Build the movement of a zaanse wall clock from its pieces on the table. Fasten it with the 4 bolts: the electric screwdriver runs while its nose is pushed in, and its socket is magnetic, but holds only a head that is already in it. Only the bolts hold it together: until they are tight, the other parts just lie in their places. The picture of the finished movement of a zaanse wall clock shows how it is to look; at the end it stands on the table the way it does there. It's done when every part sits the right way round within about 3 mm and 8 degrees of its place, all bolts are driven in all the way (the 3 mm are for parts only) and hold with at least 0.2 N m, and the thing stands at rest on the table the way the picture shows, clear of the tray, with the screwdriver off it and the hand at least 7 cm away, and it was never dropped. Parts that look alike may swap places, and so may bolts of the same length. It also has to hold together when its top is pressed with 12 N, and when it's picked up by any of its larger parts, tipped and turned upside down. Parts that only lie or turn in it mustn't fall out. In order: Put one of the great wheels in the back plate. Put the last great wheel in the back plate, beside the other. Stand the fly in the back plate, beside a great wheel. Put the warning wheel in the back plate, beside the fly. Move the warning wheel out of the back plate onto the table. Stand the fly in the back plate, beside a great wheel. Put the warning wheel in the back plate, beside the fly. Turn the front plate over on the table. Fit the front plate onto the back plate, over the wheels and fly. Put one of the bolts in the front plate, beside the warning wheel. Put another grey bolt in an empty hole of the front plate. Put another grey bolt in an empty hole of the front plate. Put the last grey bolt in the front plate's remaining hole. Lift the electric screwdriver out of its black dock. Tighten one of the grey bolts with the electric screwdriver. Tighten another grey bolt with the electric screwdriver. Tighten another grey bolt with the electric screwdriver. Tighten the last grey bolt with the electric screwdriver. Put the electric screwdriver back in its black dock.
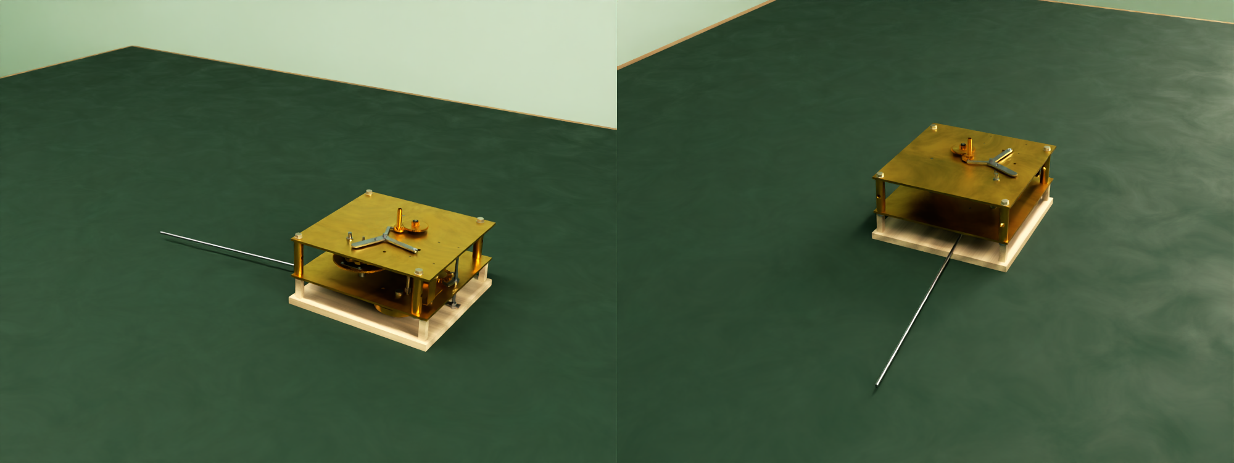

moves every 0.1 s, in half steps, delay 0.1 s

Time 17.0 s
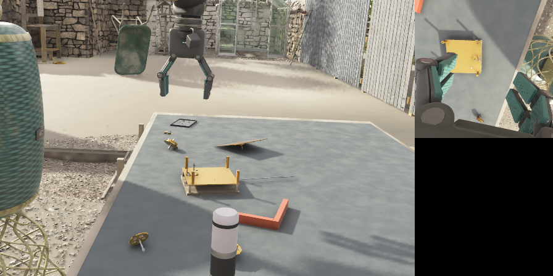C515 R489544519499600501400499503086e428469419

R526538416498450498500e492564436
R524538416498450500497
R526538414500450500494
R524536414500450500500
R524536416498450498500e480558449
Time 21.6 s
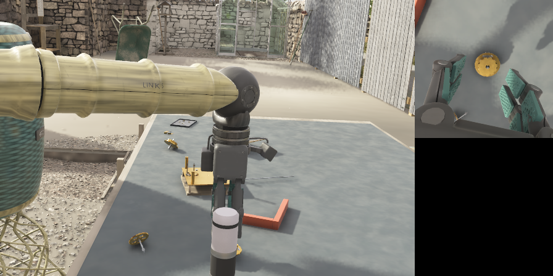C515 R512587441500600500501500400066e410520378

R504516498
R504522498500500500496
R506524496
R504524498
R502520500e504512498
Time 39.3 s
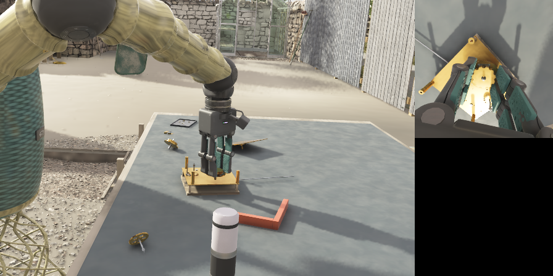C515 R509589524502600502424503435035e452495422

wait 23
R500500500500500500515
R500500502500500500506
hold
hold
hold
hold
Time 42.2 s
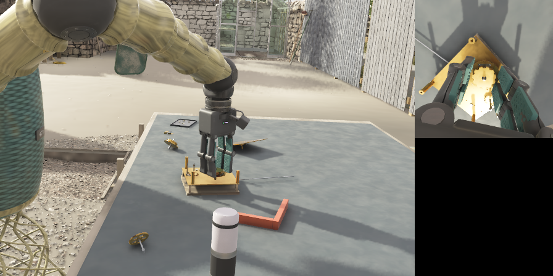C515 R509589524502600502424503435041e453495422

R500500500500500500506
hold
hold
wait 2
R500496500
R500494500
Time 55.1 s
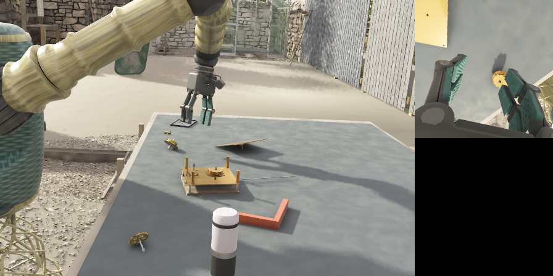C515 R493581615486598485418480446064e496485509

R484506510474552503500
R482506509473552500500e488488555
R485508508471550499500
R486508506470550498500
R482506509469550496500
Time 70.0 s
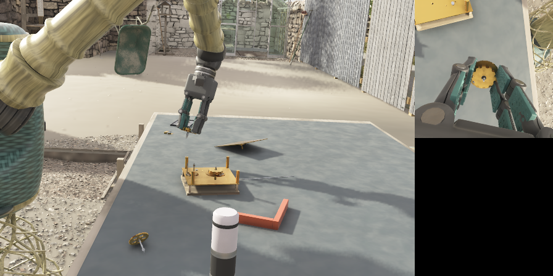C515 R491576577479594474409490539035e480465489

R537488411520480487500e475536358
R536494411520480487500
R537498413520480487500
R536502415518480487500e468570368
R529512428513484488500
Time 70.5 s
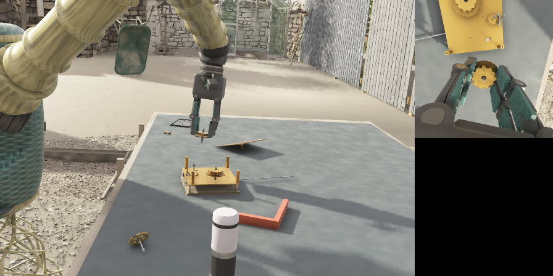C515 R501573553493599491402494519035e472477449

R523522445509488491500e485578414
R517528466505492494500e502584438
R510532480502496496500
R504528493e508528488
R499520502
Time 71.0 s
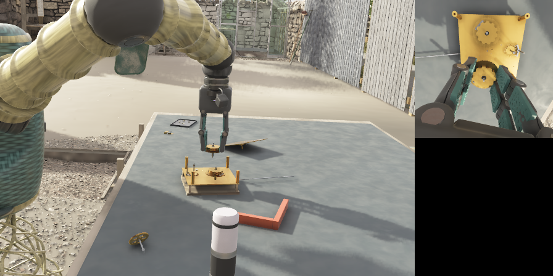C515 R507580539500600500400500508035e469497428

R498510504
hold
R500500500
hold
hold
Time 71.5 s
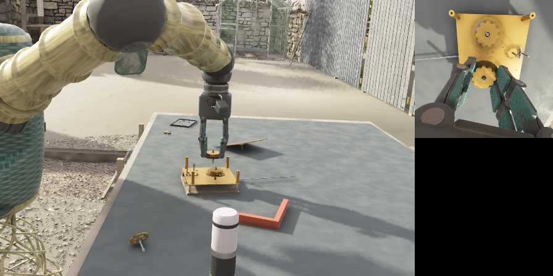C515 R507583539501600500400501508035e470499428

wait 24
R497502501
R497506501
R499510502501498498500
R500514500
R498514499
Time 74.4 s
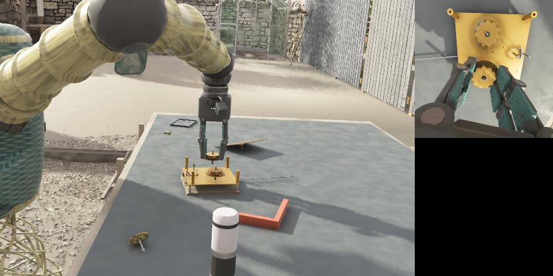C515 R507584539501600500400501508035e471499428

R498512499
R500508500
R499506502
R499502502
hold
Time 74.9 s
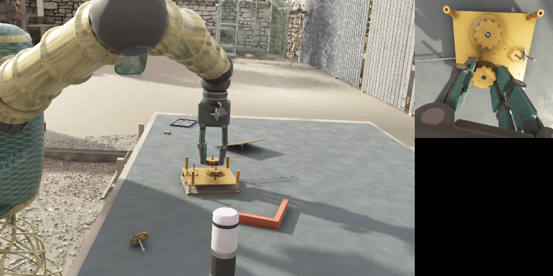C515 R507588539501600500400501508035e471500428

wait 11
R500500500
R500502500
R499502502
R499502502
hold
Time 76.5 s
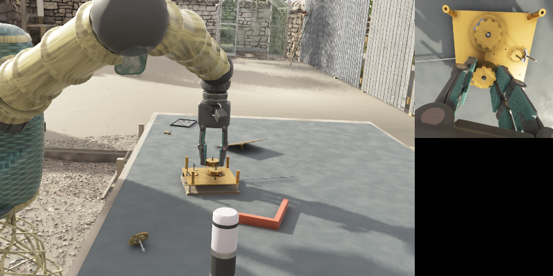C515 R507588539501600500400501508035e471500428

R498502499
hold
R499502502
R499502502
hold
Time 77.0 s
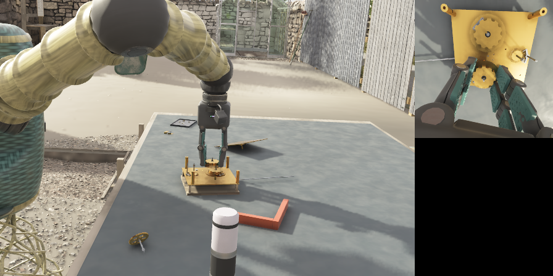C515 R507589539501600500400501508035e472500428

R498502499
hold
R500498500
hold
hold
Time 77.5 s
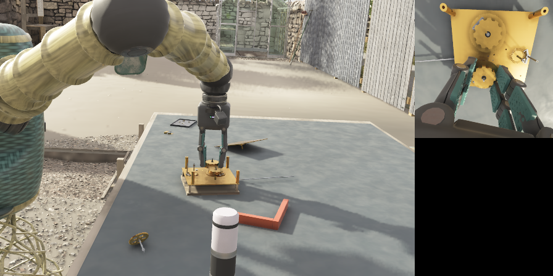C515 R507589539501600500400501508035e472500428

hold
hold
hold
hold
hold
hold
hold
hold
hold
hold
hold
hold
R497500501
R497502501
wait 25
R500502500499500502514
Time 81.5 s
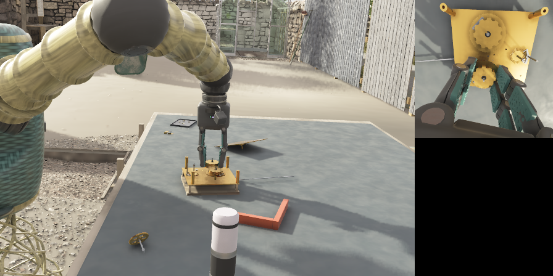C515 R507589539502600500400502508035e472500428

R500502500499500502505
hold
hold
hold
hold
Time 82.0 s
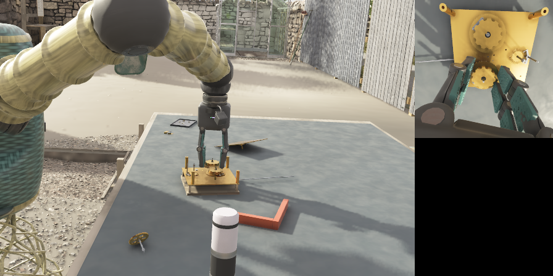C515 R507590539501600500400501508040e472500429

hold
hold
R499500502501500498507
hold
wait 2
R498496499
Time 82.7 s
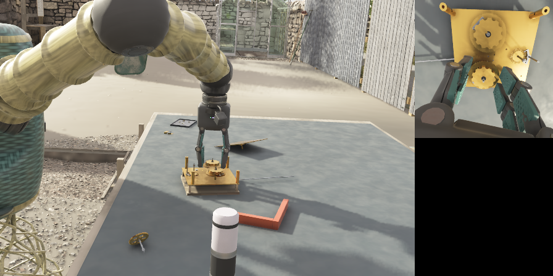C515 R507590539502600500400501508047e472500428

R498494499
R499490502
R499484502
R500476500500500500507
R500468500
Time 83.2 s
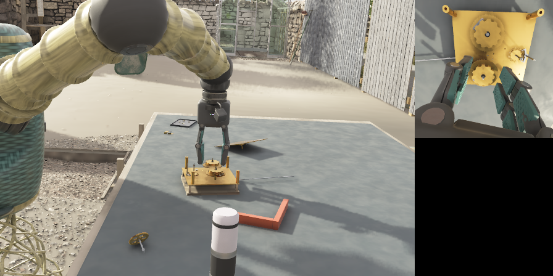C515 R507587539501600500400501508047e471500428

R499466502500500500507e496498496
R499470502e499508493
R500480500
hold
hold
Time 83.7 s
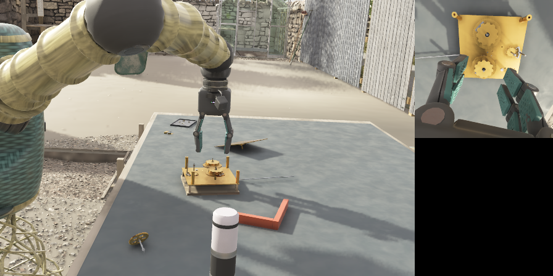C515 R507580539502600501400502508060e470500426

hold
hold
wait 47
R499496502
R499486502
R500474500e503480499
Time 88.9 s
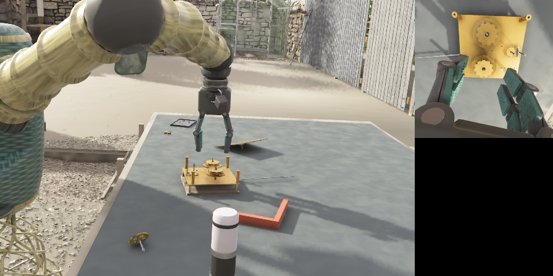C515 R507579539501600500400501508060e470499427

R500462500e504464500
R499450502e504448500
R497444501e503442499
R497438501e503436499
R500434500e507432499
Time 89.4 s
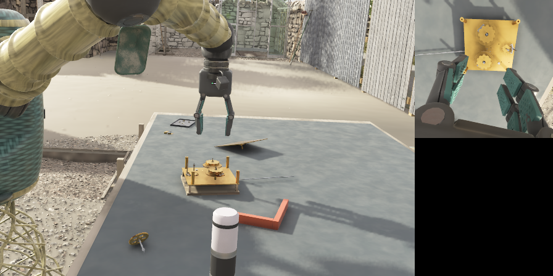C515 R507566539501600500400501508060e469489426

R500436500e510430498
R499438502e513432496
R499444502e518436496
R500454500e519444494
R498466499e520454492
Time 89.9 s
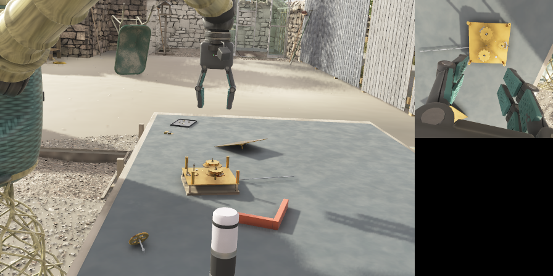C515 R507550539501600500400501508060e467473427

R498478499e520468492
Re519484494
hold
hold
hold
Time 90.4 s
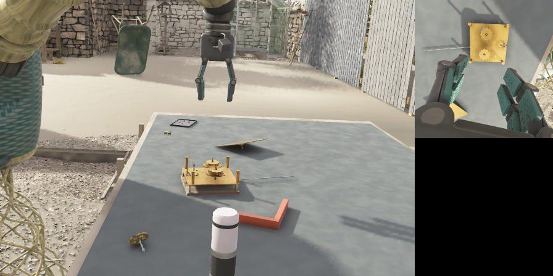C515 R507546539501600500400501507060e470466427

hold
hold
hold
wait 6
R500498504 B500500504
R500498513500498500500 B500500513
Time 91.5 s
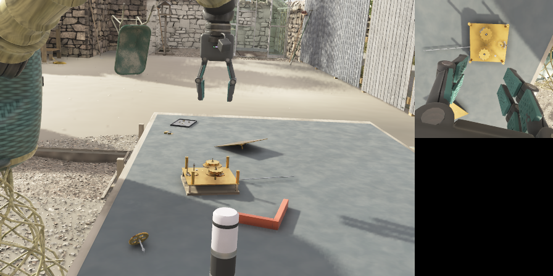C515 R507546539501600500400501508060e469467426

R500500531499496502500 B500500523
R501500546499494502500 B500500533
R500500550500492500500 B500500542
R495498548501492498500 B500500550
R493498545501492498500e515480543 B500500557
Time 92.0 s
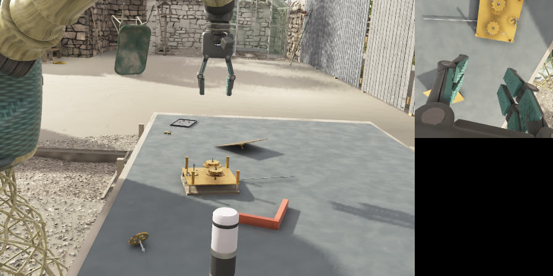C515 R507546565501600500400501493060e484460450

R490500542500492500500 B500500564
R491500538500492500500 B500500570
R490498533 B500500574
R489498526501496501500 B500500577
R490498518500496500500 B500500579
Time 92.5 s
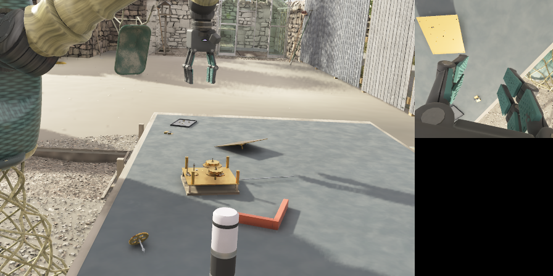C515 R493546616501600500407501462060e505454501

R492500512 B500500579
R494500505502498499500 B500500578
R499498498 B500500576
R503498494 B500500572
R508500489500504500500e508514485 B500500567
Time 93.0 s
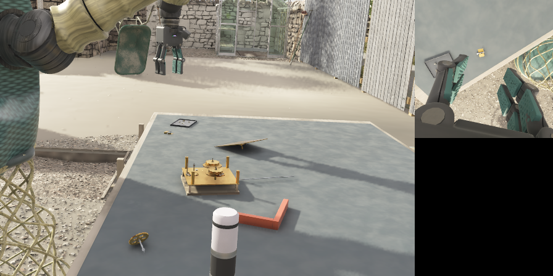C515 R461546663501600501426501432060e510453563

R513500486 B500500562
R519498482501504502500 B500500555
R523498478500506500500 B500500547
R528498474500508500500 B500500538
R531498474500508500500 B500500529
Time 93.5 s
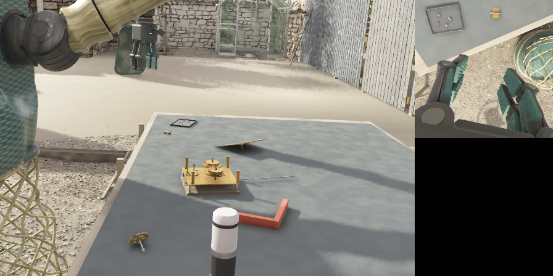C515 R441546681500600501438501421060e508456587

R535498472500508500500 B500500519
R537500471500508500500 B500500509
R539500469500508500500
R532498474500506500500e526534461
R519500483500504498500
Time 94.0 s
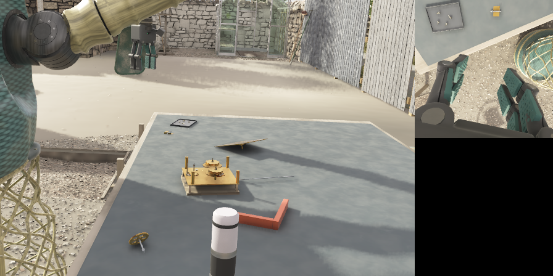C515 R443546679500600501437501423060e514465583

R509500492500502498500
R502500498
R500498498
hold
hold
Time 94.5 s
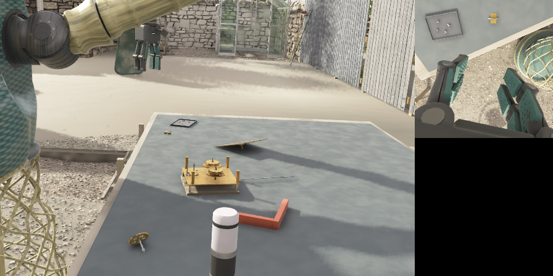C515 R446546678500600501435501424060e515467581

hold
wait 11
R500502500498502500500
R504508499494508503500
R512516498487516504503
R517526495479522506500
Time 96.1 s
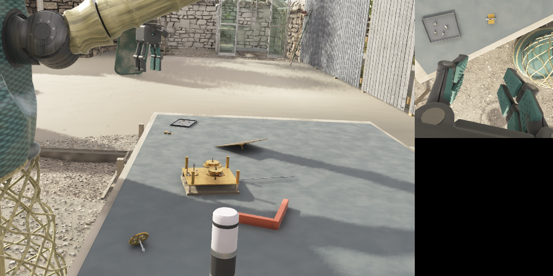C515 R447547678499600498432498427060e515467582

R524536496473530507496
R528540495467536508500
R529542493463540506493e493502542
R531544493460540503500
R532544495457538499500
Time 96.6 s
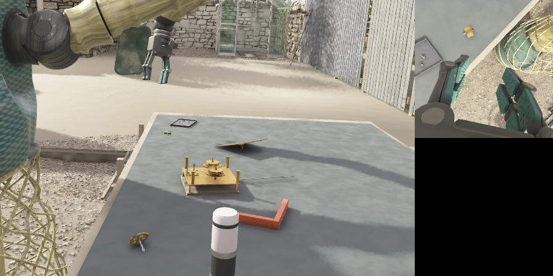C515 R454557676487595470414475457056e513467590

R530544495457536497500e480502560
R528544495459536495497
R532544495456534493500
R532542495456532489500
R529546493453530487500e476518573
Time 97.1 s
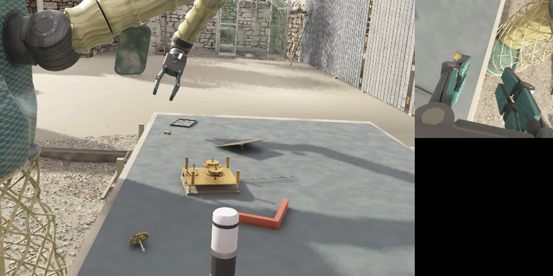C515 R463570675475576440405469501053e508467606

R529544493453526487497
R531544493453524485500
R528546495457520483500
R522548496463516484500e475540567
R518546497472512488500
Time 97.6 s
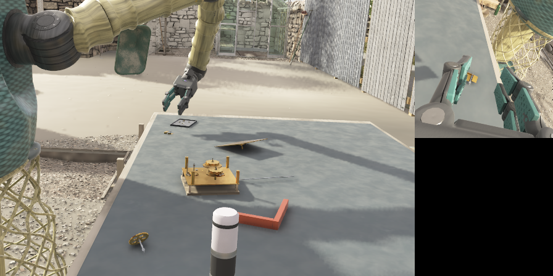C515 R471583673467549419406491533050e500474628

R514542498483506493500
R506534497491502495503
R498522498
R498512498500500498496
hold
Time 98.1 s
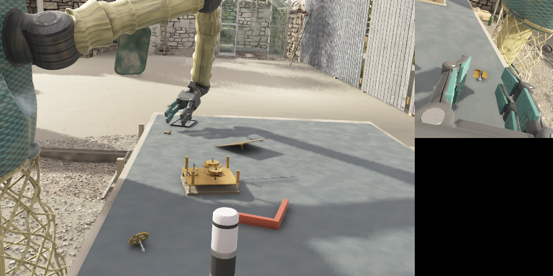C515 R474592673465540415408500538053e496482638

hold
hold
hold
hold
hold
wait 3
